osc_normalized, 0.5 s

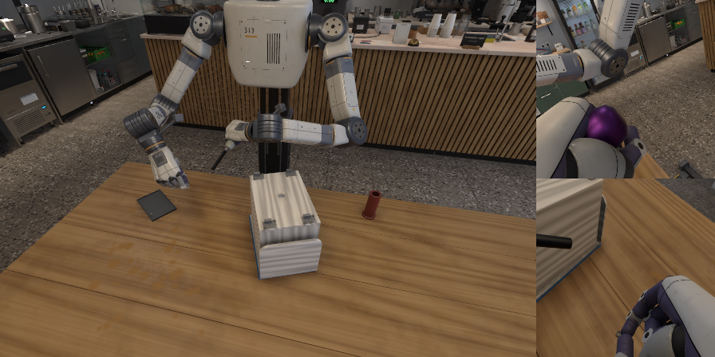R 520 -166 174, -27 25 -93, 84 54 -10, 0, tips 19 41 106, 19 53 107, 7 45 63, -11 43 56, -22 42 51. L 329 -45 235, -44 -22 -87, 24 91 -35, 0, tips 36 -65 102, 20 -36 71, 6 -35 70, -9 -32 63, -22 -31 61. Base. Camera 1104 223 712, -77 -16 -62, -21 98 0

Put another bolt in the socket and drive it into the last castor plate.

[0.066, 0.229, 0.133, 0.080, 0.012, 0.422, 1.00, 0.000, 0.000, 0.000, 0.000, 0.000, 0.000, 0.000, 0.000, 0.000, 0.000, 0.000, 0.000, 0.000, 0.000, 0.000, 0.000, 0.000, 0.000, 0.000, 0.000, 0.000, 1.00, 0.005, 0.002, -0.007, 0.000, 0.000, 0.000, -0.004, 0.000, 0.006, 0.000, 0.000, 0.000, 0.000, 0.000, 0.000, 0.000, 0.000, 0.000]
